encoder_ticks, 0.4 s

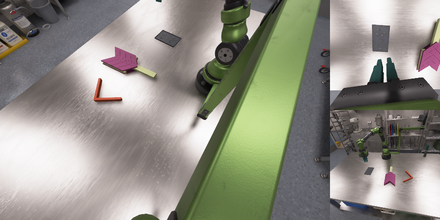R joints 11 24 -16 83 -19 89 -64, 418 -166 972, 0 2 -100, -19 98 2, 14. Camera 11 450 1282, 21 -34 -92, -85 -52 0
2168,2317,1867,2996,1837,3057,1319,14

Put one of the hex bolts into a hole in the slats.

2175,2311,1837,3041,1860,3005,1425,14
